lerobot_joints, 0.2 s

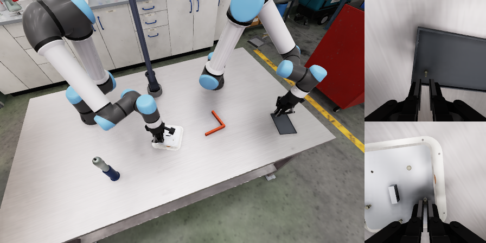R joints 30 14 125 144 88 -25, 405 -58 48, 6 7 -100, 82 -58 1, 5. L joints -50 15 120 123 82 -146, 470 642 43, -2 -25 -97, 100 -10 1, 12. Camera 871 -69 829, -56 16 -81, 33 94 -4
{"right_j1.pos": 29.8, "right_j2.pos": 14.1, "right_j3.pos": 125.1, "right_j4.pos": 143.9, "right_j5.pos": 87.9, "right_j6.pos": -24.9, "right_grip.pos": 6, "left_j1.pos": -49.7, "left_j2.pos": 14.7, "left_j3.pos": 120.4, "left_j4.pos": 123.2, "left_j5.pos": 81.7, "left_j6.pos": -146.1, "left_grip.pos": 14}

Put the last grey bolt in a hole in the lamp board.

{"right_j1.pos": 29.8, "right_j2.pos": 14.3, "right_j3.pos": 125.3, "right_j4.pos": 144.4, "right_j5.pos": 87.9, "right_j6.pos": -24.9, "right_grip.pos": 0, "left_j1.pos": -49.7, "left_j2.pos": 14.7, "left_j3.pos": 120.4, "left_j4.pos": 123.2, "left_j5.pos": 81.7, "left_j6.pos": -146.2, "left_grip.pos": 14}
